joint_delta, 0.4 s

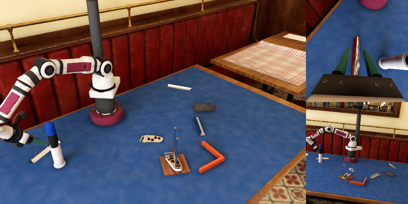R joints 122 66 62 -44 116 -45, -213 -296 57, 27 61 -74, 91 -41 0, 40. Camera 354 -1134 804, -8 85 -52, 100 9 0

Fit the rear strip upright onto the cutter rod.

R499503500503492505500
